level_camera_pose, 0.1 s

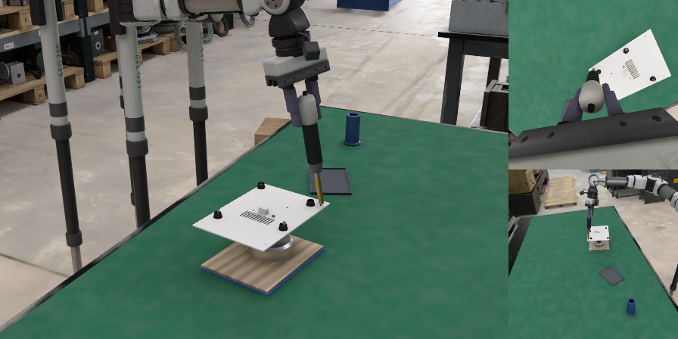R 92 391 1130, 20 98 -5, -83 14 -54, 34. Base. Camera 670, 0 40 92, 100 1 0
R523598532520598495417514446034 B500500500

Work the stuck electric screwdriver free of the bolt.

R522599533522597496418516446001
